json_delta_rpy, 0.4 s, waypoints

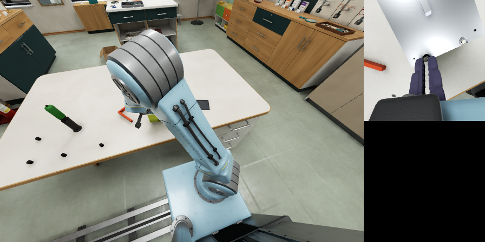R 490 203 871, 44 -19 -88, -43 -90 -2, 6. Base. Camera 9 163 1407, 55 -17 -81, -30 -95 0

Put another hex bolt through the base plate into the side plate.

{"arm": {"position": {"x": 0.0, "y": 0.0, "z": -2.3}, "grip": 0.00}}
